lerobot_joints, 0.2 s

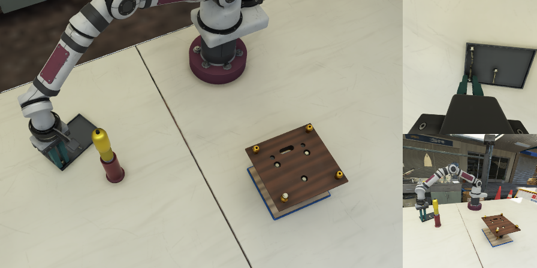R joints 76 60 69 -13 54 64, 132 -516 21, 4 -7 -100, -42 90 -8, 11. Camera 719 -395 1005, -45 21 -87, 43 90 0
{"j1.pos": 76.2, "j2.pos": 60.0, "j3.pos": 68.6, "j4.pos": -13.2, "j5.pos": 54.4, "j6.pos": 63.5, "grip.pos": 13}

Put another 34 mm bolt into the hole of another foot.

{"j1.pos": 76.2, "j2.pos": 58.2, "j3.pos": 68.8, "j4.pos": -13.8, "j5.pos": 56.3, "j6.pos": 63.0, "grip.pos": 0}
